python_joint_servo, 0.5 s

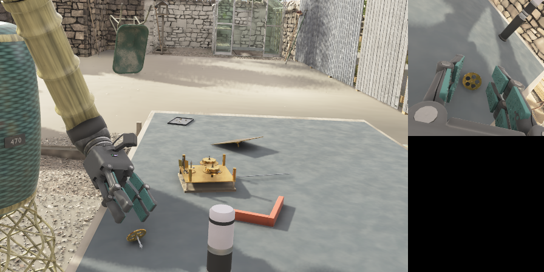R joints 138 6 37 137 -125 -77 -44, 639 -76 62, 82 -32 -47, -22 -94 26, 49. Torso joints 429. Camera 1145 -717 428, -47 84 -26, 87 50 5
arm.servo_j([2.410, 0.101, 0.654, 2.383, -2.181, -1.350, -0.765])
arm.gripper.move(0.049)
torso.move(0.429)

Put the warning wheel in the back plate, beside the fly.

arm.servo_j([2.368, 0.035, 0.601, 2.362, -2.245, -1.427, -0.727])
arm.gripper.move(0.044)
